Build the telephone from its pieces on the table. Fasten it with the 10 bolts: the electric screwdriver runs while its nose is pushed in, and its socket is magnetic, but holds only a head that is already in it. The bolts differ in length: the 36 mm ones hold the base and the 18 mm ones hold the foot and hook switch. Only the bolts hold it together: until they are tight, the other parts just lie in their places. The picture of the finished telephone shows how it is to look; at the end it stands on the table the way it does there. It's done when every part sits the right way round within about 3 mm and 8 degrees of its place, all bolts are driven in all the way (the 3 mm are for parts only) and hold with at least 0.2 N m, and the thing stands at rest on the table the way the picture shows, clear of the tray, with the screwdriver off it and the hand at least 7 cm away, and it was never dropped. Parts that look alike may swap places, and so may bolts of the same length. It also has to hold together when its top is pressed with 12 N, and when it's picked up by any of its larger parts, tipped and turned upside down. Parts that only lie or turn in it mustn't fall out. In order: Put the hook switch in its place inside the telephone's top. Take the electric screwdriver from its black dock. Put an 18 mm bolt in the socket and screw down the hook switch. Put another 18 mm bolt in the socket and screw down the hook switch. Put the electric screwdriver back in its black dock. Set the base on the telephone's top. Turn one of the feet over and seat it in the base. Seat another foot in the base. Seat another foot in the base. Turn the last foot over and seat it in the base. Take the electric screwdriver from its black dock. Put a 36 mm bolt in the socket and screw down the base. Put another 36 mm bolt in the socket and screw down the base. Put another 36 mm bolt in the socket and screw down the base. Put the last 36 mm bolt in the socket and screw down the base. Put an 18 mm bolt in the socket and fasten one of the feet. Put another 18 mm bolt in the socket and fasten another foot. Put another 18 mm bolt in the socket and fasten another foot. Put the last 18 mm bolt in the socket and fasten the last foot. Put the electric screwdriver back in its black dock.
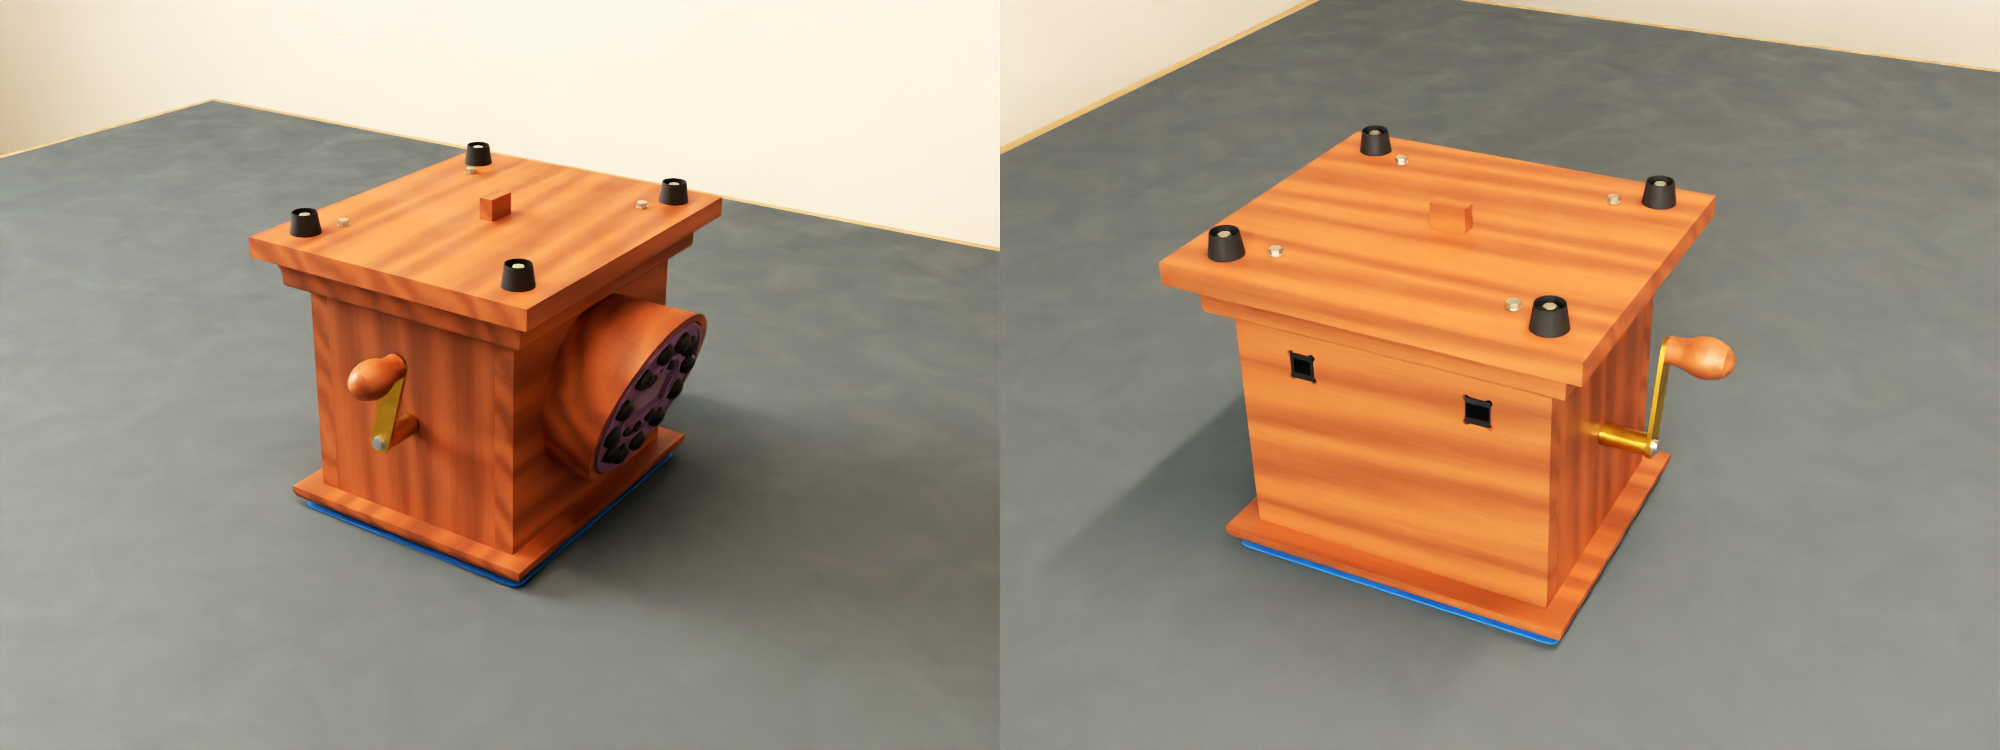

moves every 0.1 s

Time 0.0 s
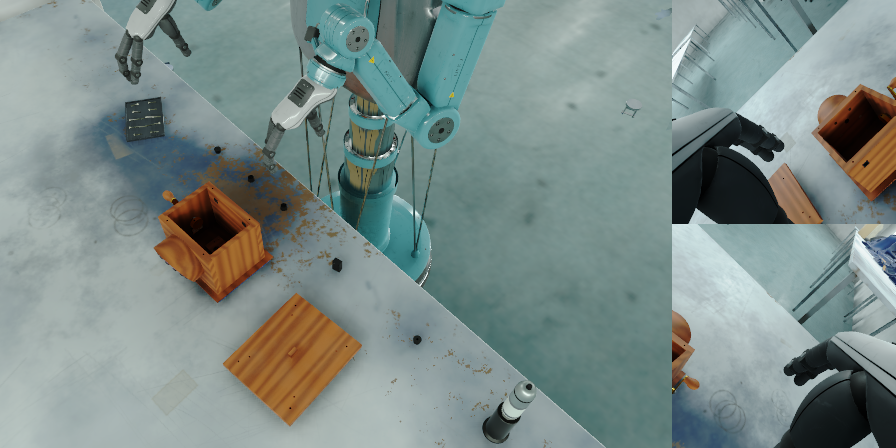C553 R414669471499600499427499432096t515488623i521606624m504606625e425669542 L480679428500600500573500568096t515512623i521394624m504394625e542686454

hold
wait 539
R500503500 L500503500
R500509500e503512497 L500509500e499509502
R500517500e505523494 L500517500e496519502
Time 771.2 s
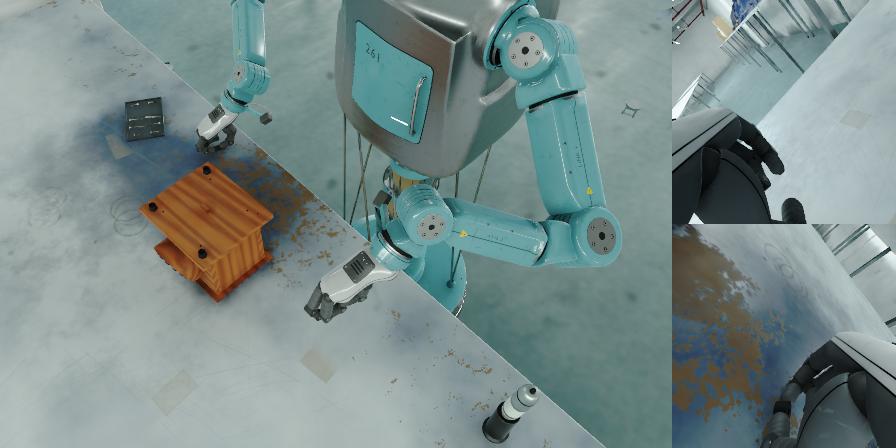C553 R423757500491599510412497453004t517534606i518560607m506545563e447675572 L499699357486599491583516554016t517474606i518432608m506456574e594679380

R499500501483499491500
R499500501483500491500
R499500501483500492500
R500501500483499492500
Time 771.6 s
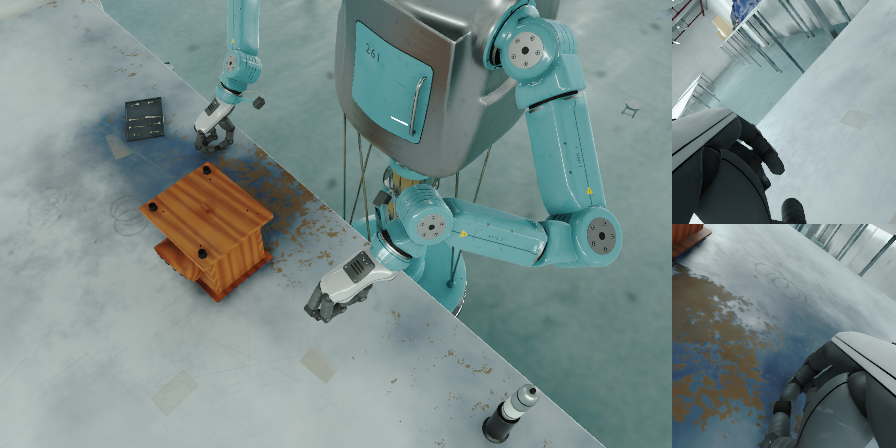C553 R423757499504599486412497453004t517534606i518560607m506545563e447668578 L499699357486599491583516554016t517474606i518432608m506456574e594679380

R500501501483499491500
R500500500482499491500
R499500500482499491500
R500501500483499491500
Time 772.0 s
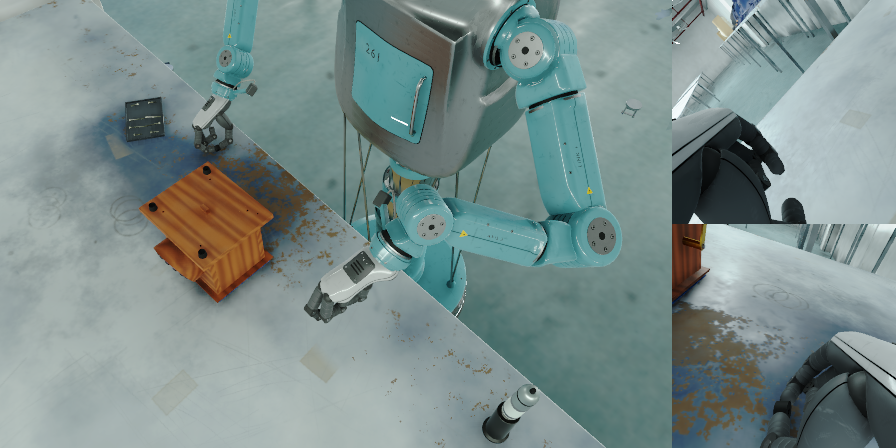C553 R424756499519590460412497452003t517534606i518560607m506545563e450666581 L499699357486599491583516554016t517474606i518432608m506456574e594679380

R500502500484500491500
R501502501484500492500
R500501501487500494500t500503499
R500501501491500496500
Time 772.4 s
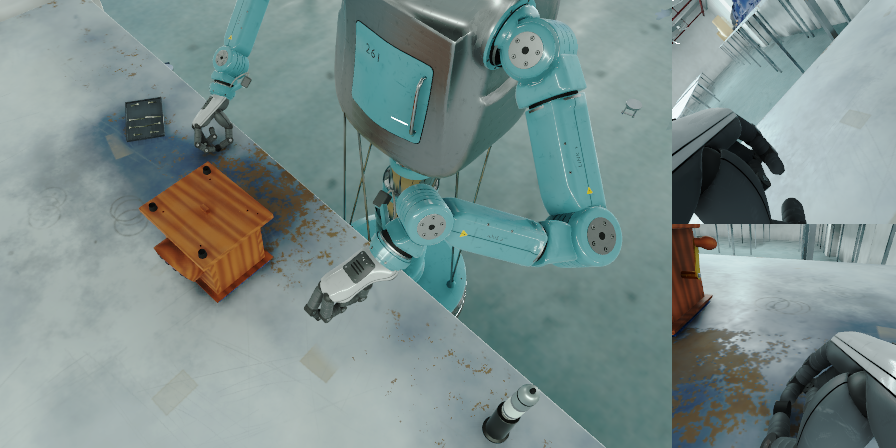C553 R424756498528578444412497452003t517534606i518559607m506545563e460674584 L499698357486599491583516554016t517474606i518432608m506456574e594679380

R500500500494500497500i501496498
hold
hold
hold
hold
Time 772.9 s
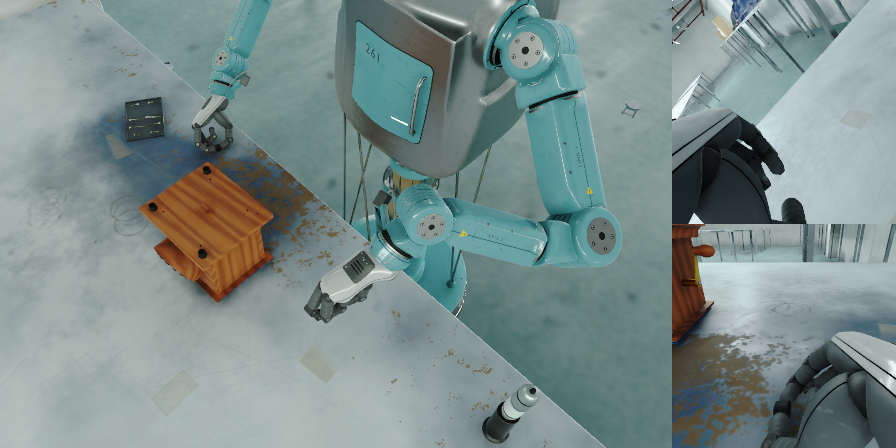C553 R425756498530575441412497452003t517534606i519559607m506545563e462676584 L499699357486599491583516554016t517474606i518432608m506456574e594679380

hold
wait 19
R499501499500500501500
R499503499
R499504499500501501500
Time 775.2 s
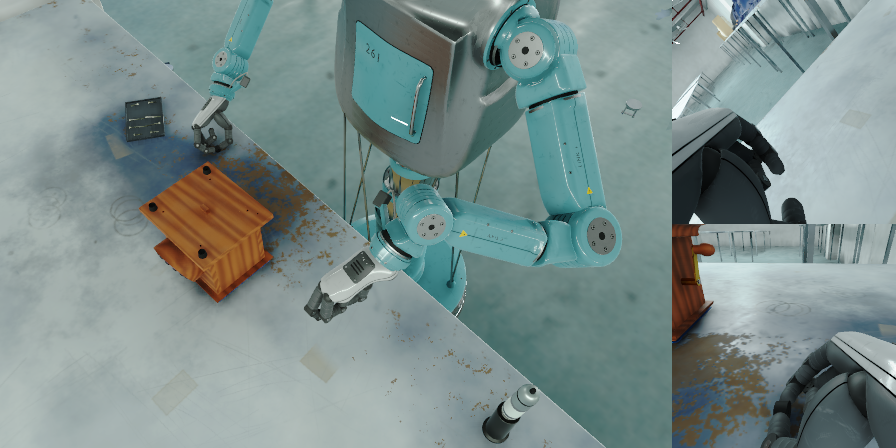C553 R424757498529575441412497452003t517534606i519559607m506545563e462677583 L499699357486599491583516554016t517474606i518432608m506456574e594679380

R500503499
R500502500
R500502500t500502499i500498499
Rt499500500i500499500
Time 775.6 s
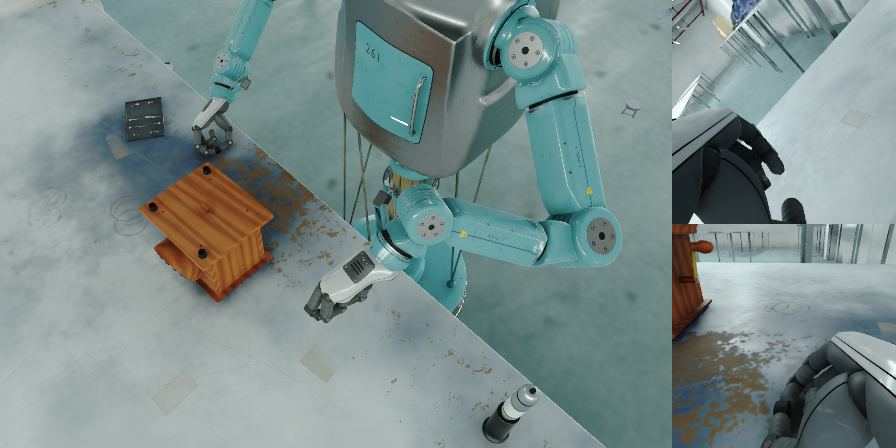C553 R424758498529575441412496453004t517534606i518560607m506545563e463678583 L499699357486599491583516554016t517474606i518432608m506456574e594679380

Rt500499500i500501500
Rt500498501i500502500
Rt500497500i500502500
Rt500497500i500502500
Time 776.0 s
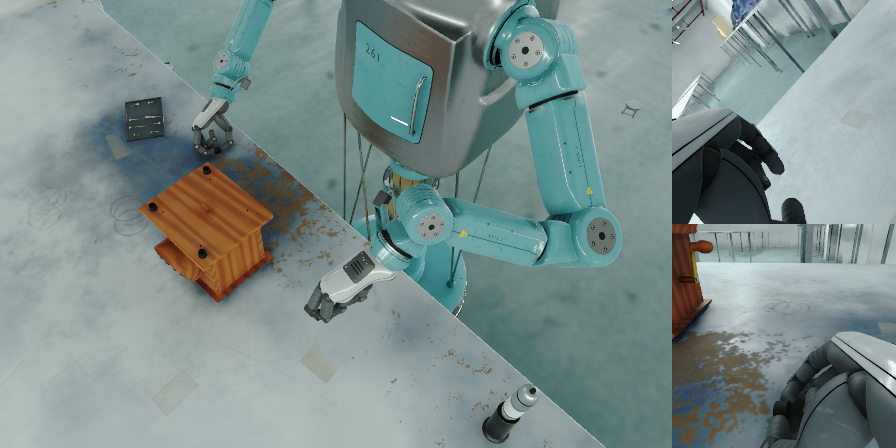C553 R424758498529575441412496453007t517531606i518562607m506545563e463678583 L499699357486599491583516554016t517474606i518432608m506456574e594679380

Rt500497500i500502500
hold
Rt500496500i499504500m500499502
Rt500496501m500499506
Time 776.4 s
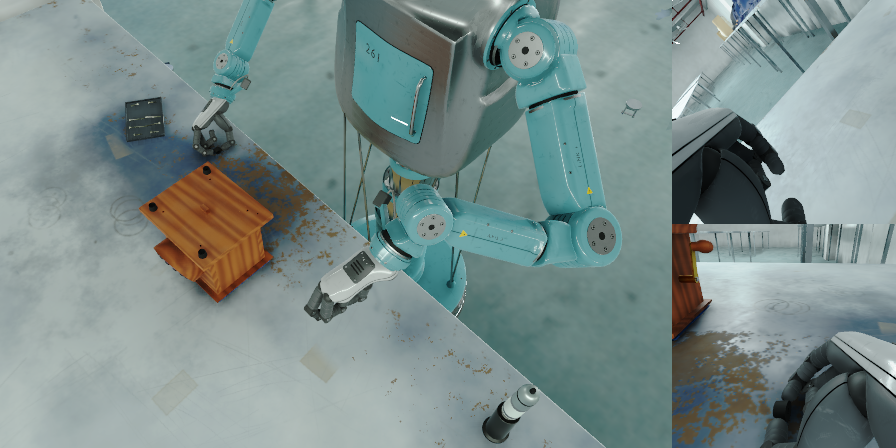C553 R424758498529575441412496453012t517528606i518565607m506544564e463678583 L499699357486599491583516554016t517474606i518432608m506456574e594679380

Rt500496500
Rm500500506
Rt500497500i500502500m500500506
Rt500499500
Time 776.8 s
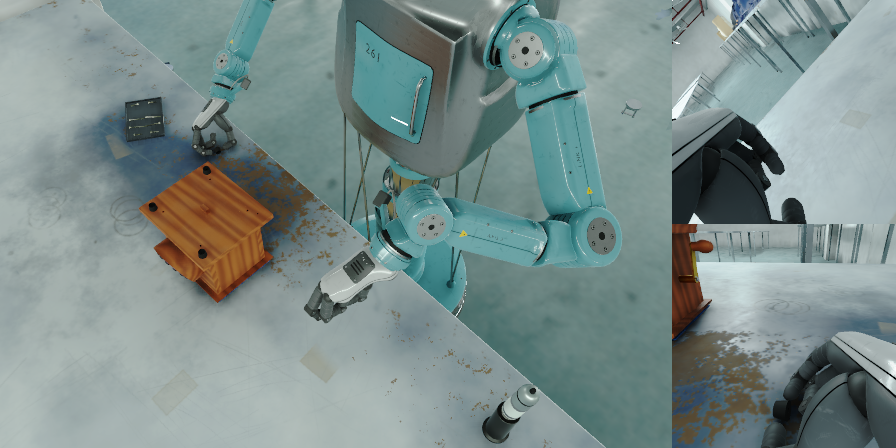C553 R424758498529575441412496453016t517524606i517567608m506544572e463678583 L499699357486599491583516554016t517474606i518432608m506456574e594679380

R500499500501500501500m500500503
R500499500503500502500t500501500
R500499499506500504500
R500498498510500505500t500501500
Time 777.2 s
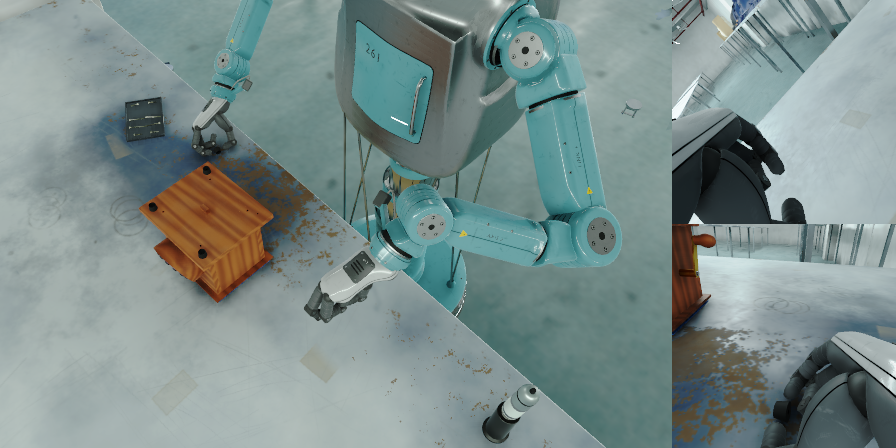C553 R424758498526579444412496453016t517525606i517568608m506544574e461677583 L499699357486599491583516554016t517474606i518432608m506456574e594679380

R500498498513500507500t500501500e473477497
R500498499515501508500
R500499500516501509500
R500500501517501508500
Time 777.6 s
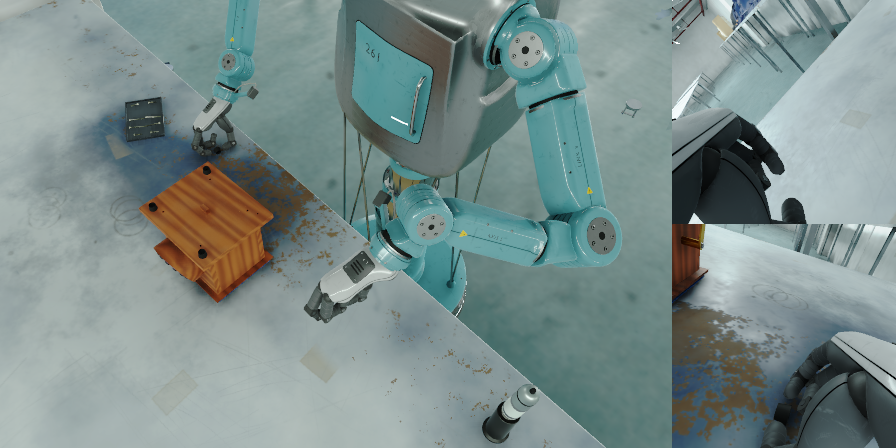C553 R424758498514592464412495453015t517526606i517568608m506544574e450668581 L499699357487599491583516554016t517474606i518432608m506456574e594679380

R500500501517500508500
R501499500517500508500
R501499499517501508500
R501500499517501508500
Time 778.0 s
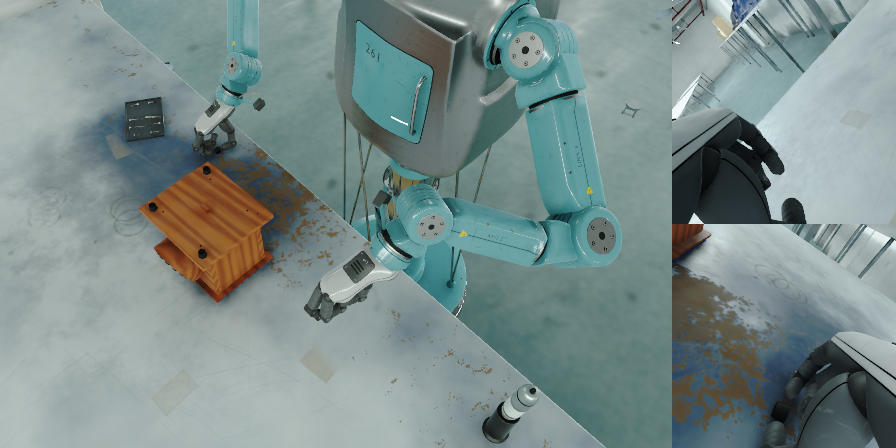C553 R423758499503599484412495453015t517526606i517568608m506544574e446668577 L499699357487599491583516554016t517474606i518432608m506456574e594679380

R501500499516500509500
R500500499516500509500
R500500499517501508500
R501500499517501508500
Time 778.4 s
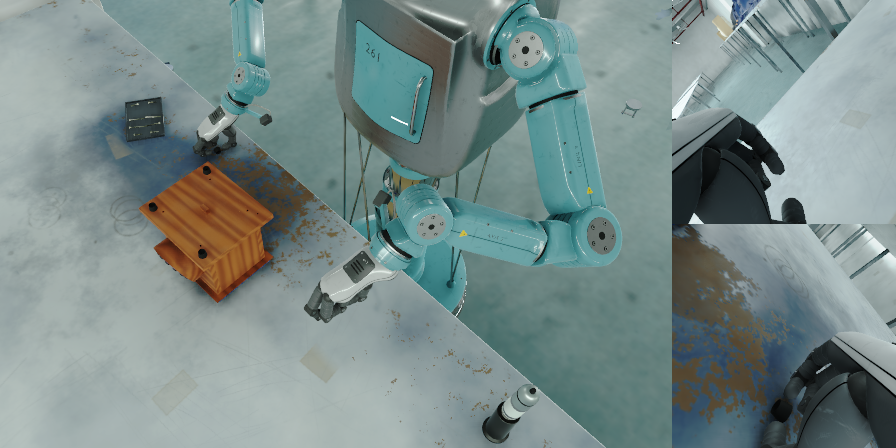C553 R423758500489599510412495452015t517526606i517568608m506544574e447675572 L499699357487599491583516554016t517474606i518432608m506456574e594679380

R501499499517500509500
R500500499516500509500
R500501499516501508500
R500500499517501508500e501519477
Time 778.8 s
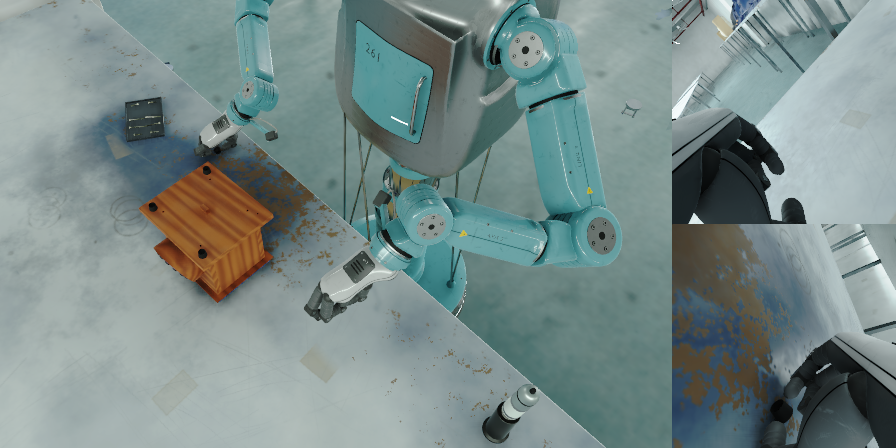C553 R422758500477592532412495452015t517526606i517568608m506544574e448683565 L499699357487599491583516554016t517474606i518432608m506456574e594679380

R501500499517501509500
R500500498516501509500
R501500499516501508500
R500500499516500508500
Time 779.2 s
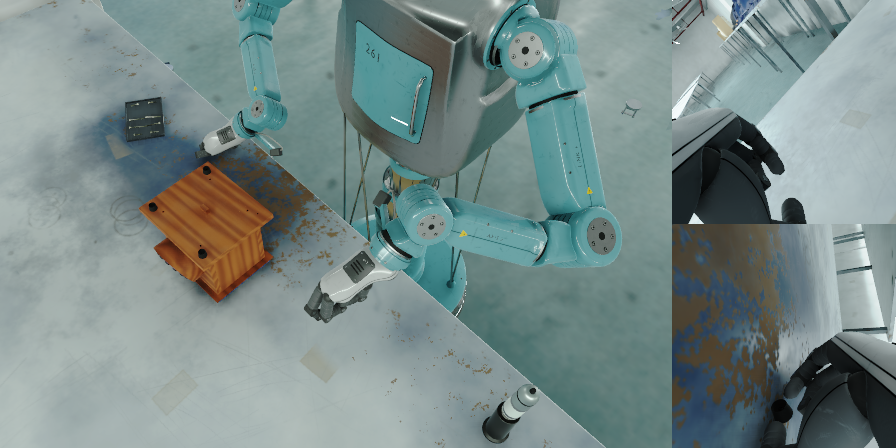C553 R422757501467578553412495452015t517526606i517568608m506544574e450691555 L499699357486599491583516554016t517474606i518432608m506456574e594679380

R500500499513500507500
R501500499509501505500
R501500500505501503500
R500500500502500501500
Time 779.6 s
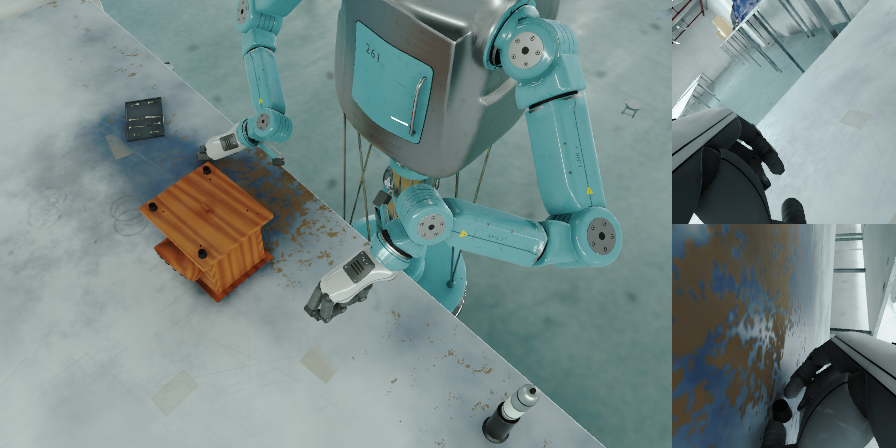C553 R422757501462569562412495452015t517526606i517568608m506544574e451694549 L499699357486599491583516554016t517474606i518432608m506456574e594679380

hold
hold
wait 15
R501501500501499500500
R501502500501499499500t500501500i500499500
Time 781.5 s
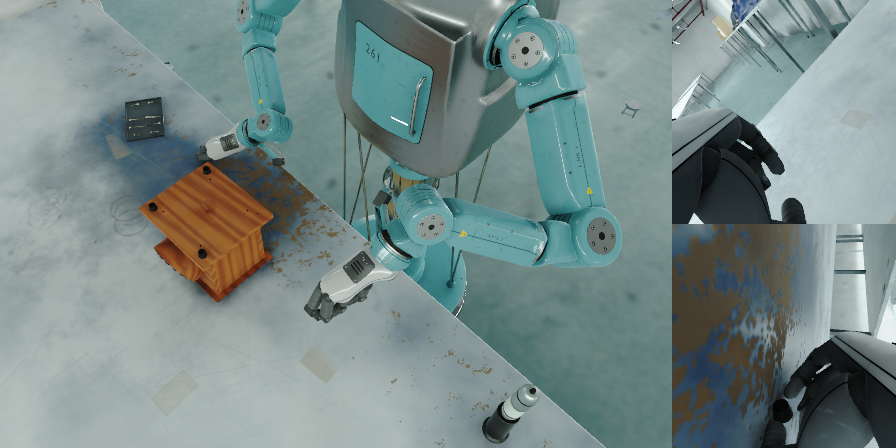C553 R422757501462569562413495451015t517526606i517568608m506544574e451694549 L499699357486599491583516554016t517474606i518432608m506456574e594679380

R501502500500499499500t500503499i500497499m500500498
R501502500500499499500t500504499i500496499m500500497
Rt501504499i501496499m500500497
Rt501504499i500497499m500500497
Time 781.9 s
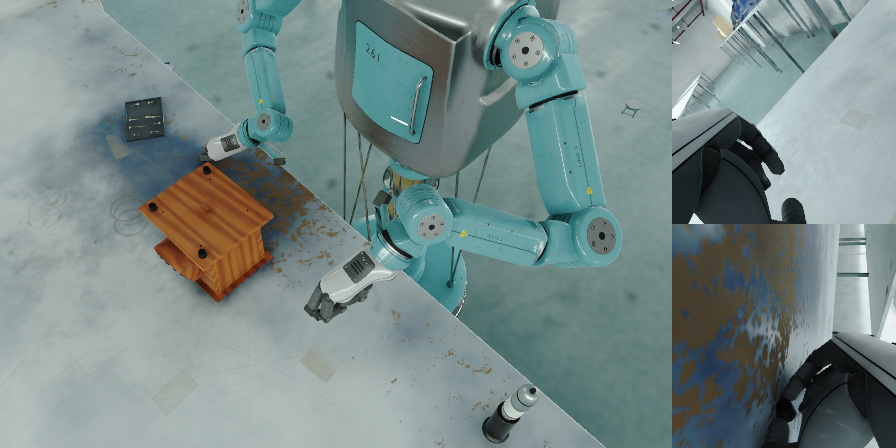C553 R423758501462569561413497450010t516529605i518564607m506544571e451694549 L499699357486599491583516554016t517474606i518432608m506456574e594679380

Ri500497499m500500497
Rt501503500m500500497
Rt501503500i500498500m500500497
Ri500498500m500500497
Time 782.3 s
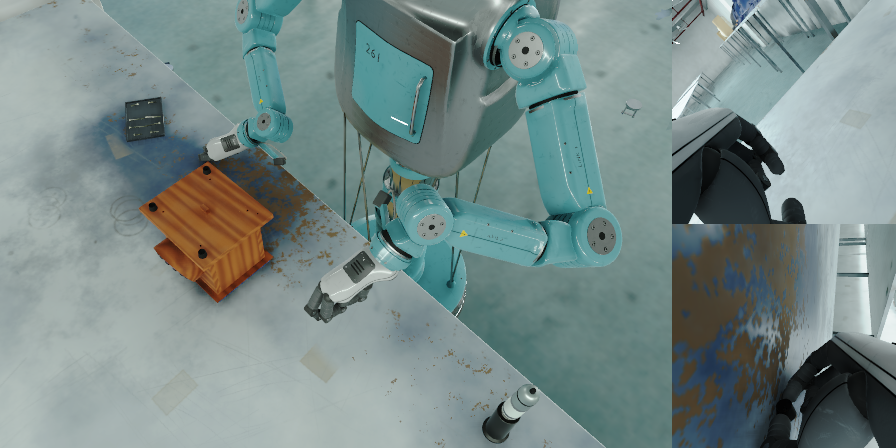C553 R423758501462569561413497450005t517533605i518562606m506544567e451694549 L499699357486599491583516554016t517474606i518432608m506456574e594679380

Rt501503500i500498500m500500497
Ri500497500m500500497
Rt501503500
Rm500501498
Rt501504499i500496499
